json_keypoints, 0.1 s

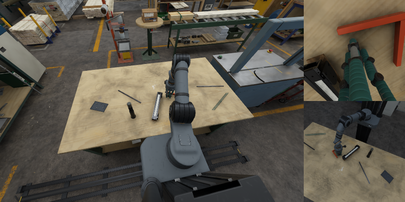R 607 -134 19, 1 0 -100, 2 -100 0, 26. Base. Camera 9 156 868, 55 -10 -83, -18 -98 0
{"arm": {"points": [606.0, -133.0, 139.3, 606.7, -110.6, 19.2, 607.5, -156.5, 19.4]}, "base": [0.0, 0.0, 0.000]}

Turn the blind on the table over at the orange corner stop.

{"arm": {"points": [605.7, -132.2, 134.8, 604.7, -110.9, 14.8, 605.5, -153.6, 14.8]}, "base": [0.0, 0.1, 0.000]}
